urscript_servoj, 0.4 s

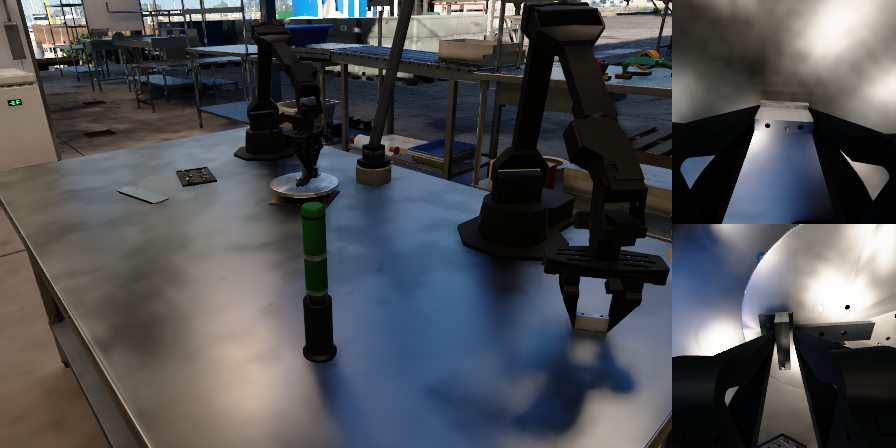R joints 73 22 90 -1 68 130, 188 -44 66, 1 -1 -100, 84 55 0, 16. L joints -52 7 124 0 49 -17, 259 722 19, 0 0 -100, 57 -82 0, 43. Camera 915 945 438, -58 -71 -40, -77 64 -3
servoj([1.2828, 0.3905, 1.5678, -0.0111, 1.1931, 2.2754]) # right
rq_move(192) # right
servoj([-0.9032, 0.1179, 2.1680, -0.0009, 0.8568, -0.2981]) # left
rq_move(90) # left

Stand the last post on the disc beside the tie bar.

servoj([1.2829, 0.3909, 1.5643, -0.0094, 1.2045, 2.2754]) # right
rq_move(190) # right
servoj([-0.9032, 0.1161, 2.1666, 0.0002, 0.8716, -0.3009]) # left
rq_move(129) # left
